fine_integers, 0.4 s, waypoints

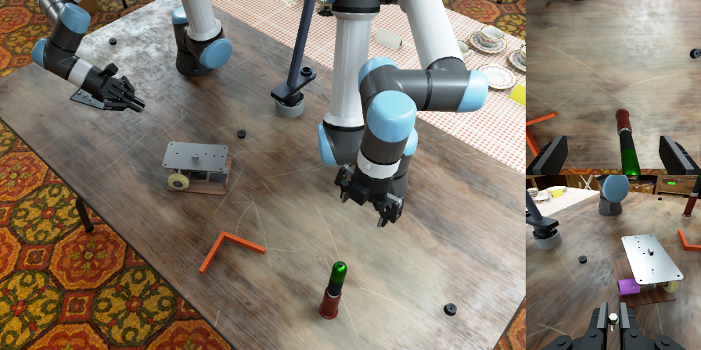R 448 -218 944, -44 74 -52, 87 49 -3, 11. L 381 520 1061, 0 0 -100, 0 100 0, 85. Camera 925 739 1859, -46 -43 -78, -68 73 0
44779,-21766,94389,-11146,-18662,-5839,1054,38060,51952,106100,10,-31377,27,8540

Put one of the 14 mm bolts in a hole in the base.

45572,-11670,93143,-9754,-16313,-7107,0,38057,51960,106088,7,-31372,-12,8539
